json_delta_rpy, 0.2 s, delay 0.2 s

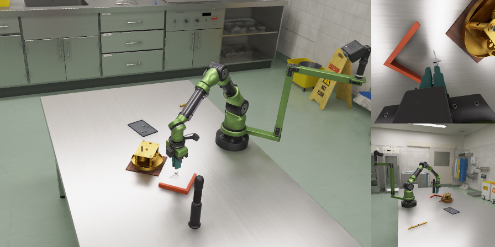R 409 -145 76, -18 -3 -98, -53 -84 12, 8. Camera 1715 333 1079, -82 -28 -50, -36 93 7

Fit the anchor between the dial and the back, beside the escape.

{"arm": {"position": {"x": -0.8, "y": -3.1, "z": -14.1}, "rotation": {"roll": -0.6, "pitch": 0.2, "yaw": 0.4}, "grip": 0.09}}
